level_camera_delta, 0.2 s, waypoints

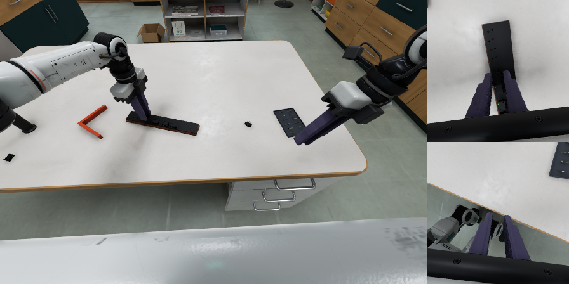R 247 362 252, -33 94 -2, 92 33 22, 22. L -273 476 452, 0 100 0, 25 0 97, 22. Base. Camera 529, 0 83 56, 100 0 0

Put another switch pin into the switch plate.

R500500500 L500513500500499500478
